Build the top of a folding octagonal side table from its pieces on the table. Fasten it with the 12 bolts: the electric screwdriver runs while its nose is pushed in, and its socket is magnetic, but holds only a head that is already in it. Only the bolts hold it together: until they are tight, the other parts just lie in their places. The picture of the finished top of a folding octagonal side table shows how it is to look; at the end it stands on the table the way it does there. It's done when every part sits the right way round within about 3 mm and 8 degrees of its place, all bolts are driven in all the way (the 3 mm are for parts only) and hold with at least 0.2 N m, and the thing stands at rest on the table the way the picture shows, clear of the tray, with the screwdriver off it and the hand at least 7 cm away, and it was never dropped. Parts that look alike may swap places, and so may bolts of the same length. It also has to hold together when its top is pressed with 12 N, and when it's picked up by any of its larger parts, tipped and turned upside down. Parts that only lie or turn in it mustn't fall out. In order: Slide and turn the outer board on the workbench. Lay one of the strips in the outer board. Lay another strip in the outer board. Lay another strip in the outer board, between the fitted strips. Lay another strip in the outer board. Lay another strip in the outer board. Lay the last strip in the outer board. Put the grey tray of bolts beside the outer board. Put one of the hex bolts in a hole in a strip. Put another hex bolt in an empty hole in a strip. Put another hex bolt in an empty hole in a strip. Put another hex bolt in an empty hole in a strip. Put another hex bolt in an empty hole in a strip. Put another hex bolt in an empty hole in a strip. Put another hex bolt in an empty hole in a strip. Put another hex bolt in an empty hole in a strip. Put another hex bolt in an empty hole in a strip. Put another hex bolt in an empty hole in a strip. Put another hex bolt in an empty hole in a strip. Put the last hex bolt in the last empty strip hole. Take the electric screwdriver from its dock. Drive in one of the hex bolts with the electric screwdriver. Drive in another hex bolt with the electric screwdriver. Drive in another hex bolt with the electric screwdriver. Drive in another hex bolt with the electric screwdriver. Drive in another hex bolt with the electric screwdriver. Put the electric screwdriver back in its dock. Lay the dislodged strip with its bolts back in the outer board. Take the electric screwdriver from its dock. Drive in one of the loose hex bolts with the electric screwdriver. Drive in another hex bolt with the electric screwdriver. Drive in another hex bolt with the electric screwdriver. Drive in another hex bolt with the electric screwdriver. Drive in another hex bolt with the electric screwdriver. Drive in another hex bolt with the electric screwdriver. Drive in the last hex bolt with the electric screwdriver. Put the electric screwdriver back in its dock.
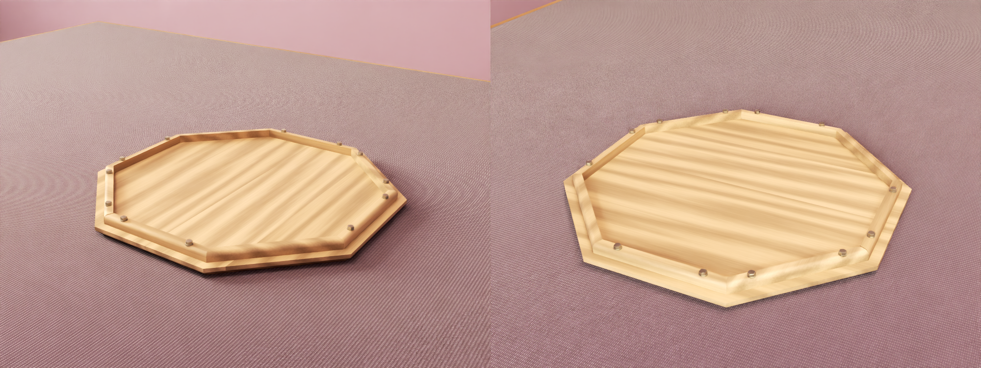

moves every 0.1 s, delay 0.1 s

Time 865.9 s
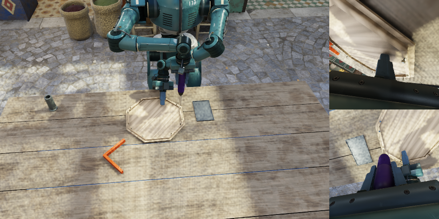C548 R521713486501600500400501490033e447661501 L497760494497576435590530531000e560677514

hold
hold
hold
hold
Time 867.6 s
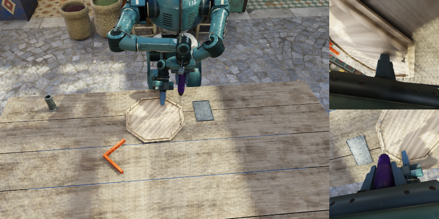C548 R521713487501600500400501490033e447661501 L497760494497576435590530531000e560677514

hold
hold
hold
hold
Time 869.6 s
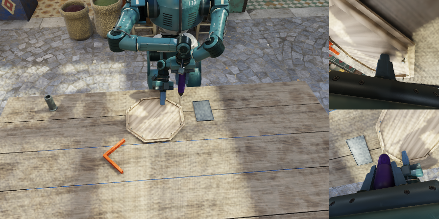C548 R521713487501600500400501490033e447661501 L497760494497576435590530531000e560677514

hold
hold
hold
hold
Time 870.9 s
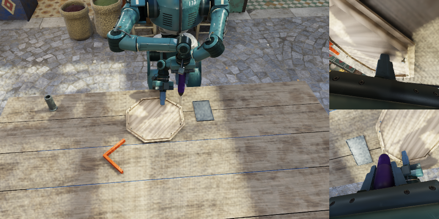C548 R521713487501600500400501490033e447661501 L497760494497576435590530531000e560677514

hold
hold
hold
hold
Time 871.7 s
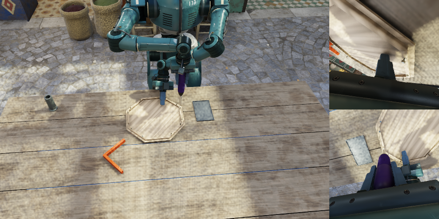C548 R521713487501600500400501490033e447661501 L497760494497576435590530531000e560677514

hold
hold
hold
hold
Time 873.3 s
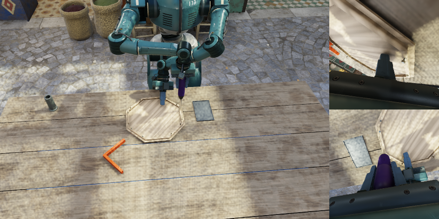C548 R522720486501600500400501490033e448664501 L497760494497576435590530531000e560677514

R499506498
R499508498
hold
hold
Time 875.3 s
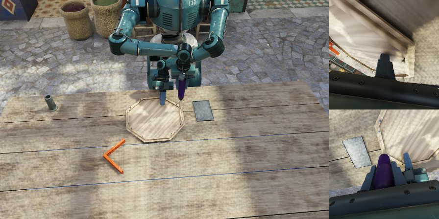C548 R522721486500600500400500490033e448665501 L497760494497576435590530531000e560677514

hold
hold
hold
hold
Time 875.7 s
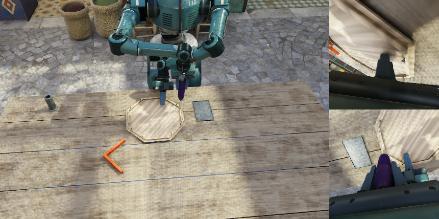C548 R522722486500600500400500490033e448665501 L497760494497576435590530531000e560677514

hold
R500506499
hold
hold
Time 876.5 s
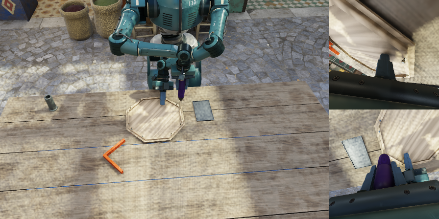C548 R522722486500600500400500490033e448665501 L497760494497576435590530531000e560677514

hold
R500506499
hold
hold
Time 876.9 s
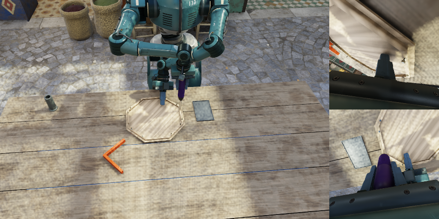C548 R522722486500600500400500490033e448665501 L497760494497576435590530531000e560677514

hold
hold
hold
hold
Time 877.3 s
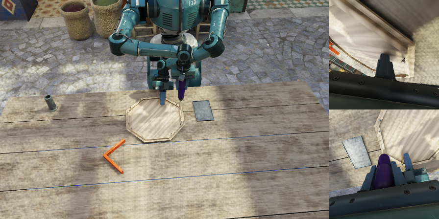C548 R522722486500600500400500490033e448665501 L497760494497576435590530531000e560677514

hold
hold
hold
hold
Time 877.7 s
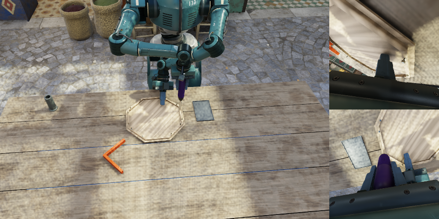C548 R522722486500600500400500490033e448666501 L497760494497576435590530531000e560677514

hold
hold
hold
hold
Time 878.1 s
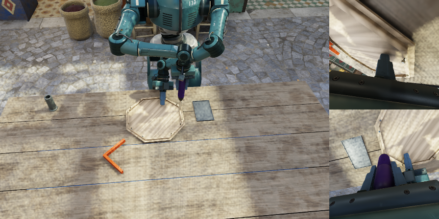C548 R522722486500600500400500490033e448666501 L497760494497576435590530531000e560677514

hold
hold
hold
hold
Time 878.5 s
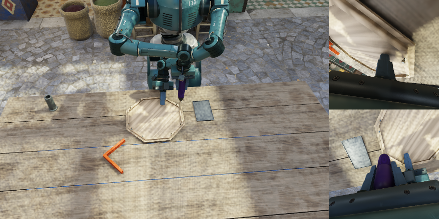C548 R522722486500600500400500490033e448666501 L497760494497576435590530531000e560677514

hold
R500504499
R500501499
R501499499
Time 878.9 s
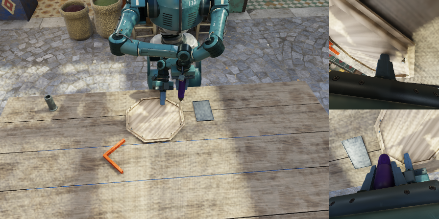C548 R522722486500600500400500490033e448665501 L497760494497576435590530531000e560677514

R500498500
R500498500
hold
hold
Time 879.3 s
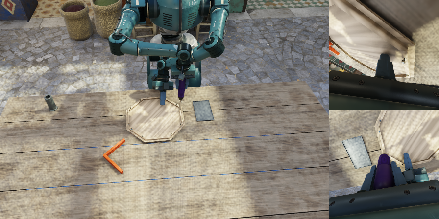C548 R522721486500600500400500490033e448665501 L497760494497576435590530531000e560677514

R500501499
R500503499
R500505499
R500506499
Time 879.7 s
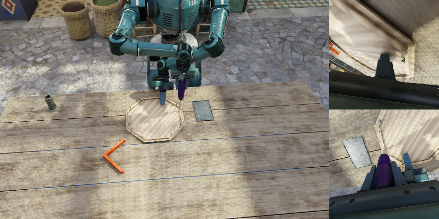C548 R522722486500600500400500490033e448665501 L497760494497576435590530531000e560677514

R500506499
hold
R500505499
hold
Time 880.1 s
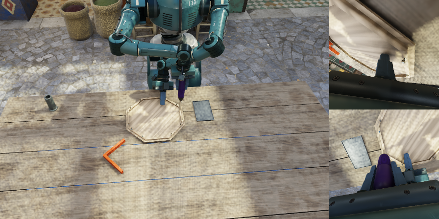C548 R522722486500600500400500490033e448665501 L497760494497576435590530531000e560677514

R500505499
hold
hold
hold
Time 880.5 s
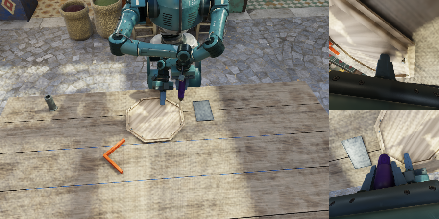C548 R522722486500600500400500490033e448666501 L497760494497576435590530531000e560677514

hold
hold
hold
hold
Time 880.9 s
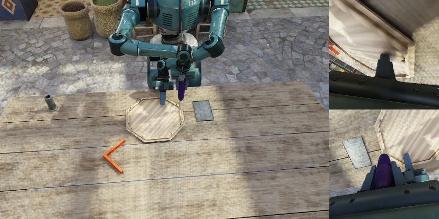C548 R522722486500600500400500490033e448666501 L497760494497576435590530531000e560677514

hold
hold
hold
hold
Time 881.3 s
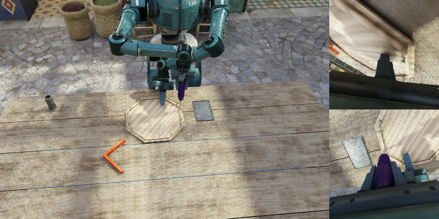C548 R522722486500600500400500490033e448666501 L497760494497576435590530531000e560677514

hold
hold
hold
hold
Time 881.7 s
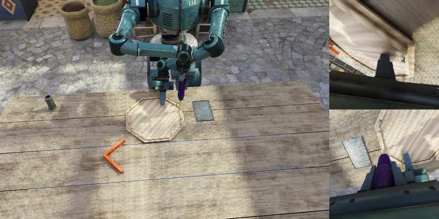C548 R522722486500600500400500490033e448666501 L497760494497576435590530531000e560677514

hold
hold
hold
hold
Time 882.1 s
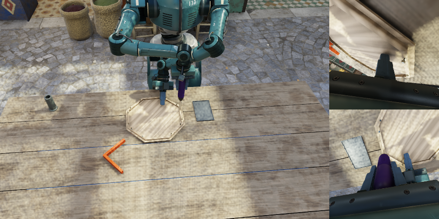C548 R522722486500600500400500490033e448666501 L497760494497576435590530531000e560677514

hold
hold
hold
hold
hold
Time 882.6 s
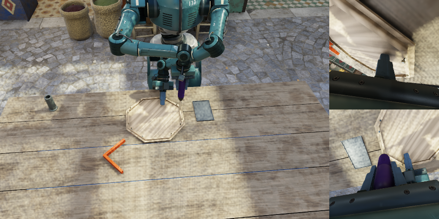C548 R522722486500600500400500490033e448666501 L497760494497576435590530531000e560677514

hold
hold
hold
hold
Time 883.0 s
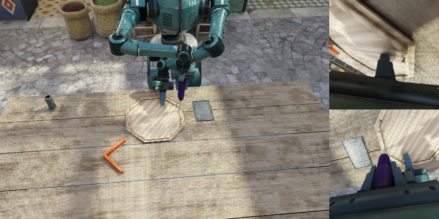C548 R522722486500600500400500490033e448666501 L497760494497576435590530531000e560677514

hold
hold
hold
hold
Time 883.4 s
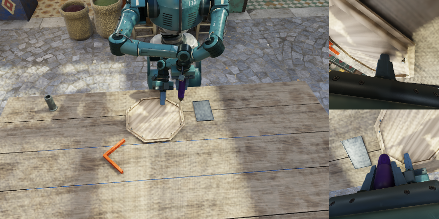C548 R522722486500600500400500490033e448666501 L497760494497576435590530531000e560677514

hold
hold
hold
hold
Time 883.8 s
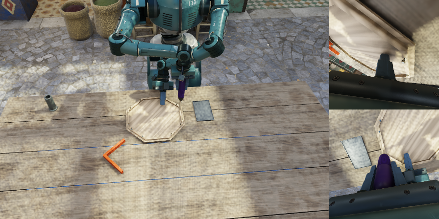C548 R522722486500600500400500490033e448666501 L497760494497576435590530531000e560677514

hold
hold
hold
hold
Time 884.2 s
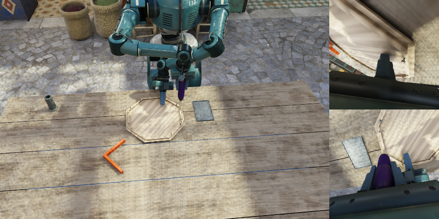C548 R522722486500600500400500490033e448666501 L497760494497576435590530531000e560677514

hold
hold
hold
hold
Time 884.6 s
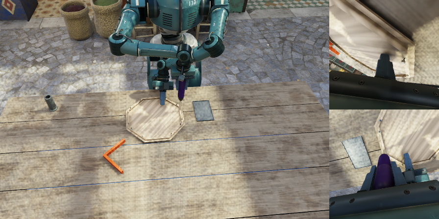C548 R522722486500600500400500490033e448666501 L497760494497576435590530531000e560677514

hold
hold
hold
hold
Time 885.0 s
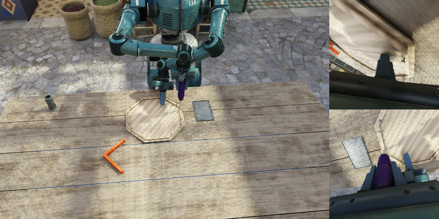C548 R522722486500600500400500490033e448666501 L497760494497576435590530531000e560677514

hold
hold
hold
hold
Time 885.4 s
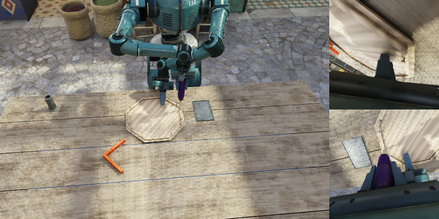C548 R522722486500600500400500490033e448666501 L497760494497576435590530531000e560677514

hold
hold
hold
hold
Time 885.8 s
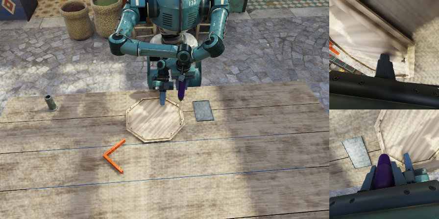C548 R522722486500600500400500490033e448666501 L497760494497576435590530531000e560677514

hold
hold
hold
hold
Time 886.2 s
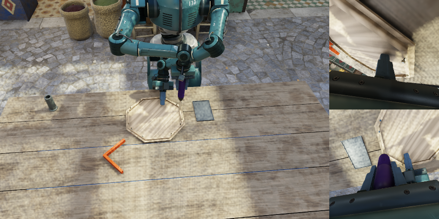C548 R522722486500600500400500490033e448666501 L497760494497576435590530531000e560677514

hold
hold
hold
R500501499
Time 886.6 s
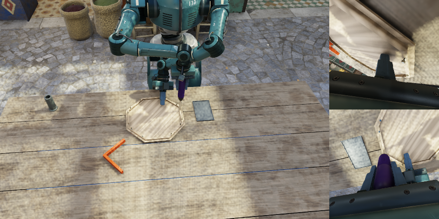C548 R522722486500600500400500490033e448666501 L497760494497576435590530531000e560677514

R500495499
R501487497
R501478493
R502477481
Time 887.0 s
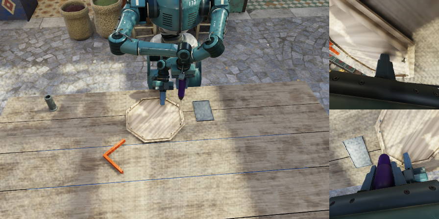C548 R522717485501600500400501491033e448663501 L497760494497576435590530531000e560677514

R503486468
R504494462
R504496464
R502497472
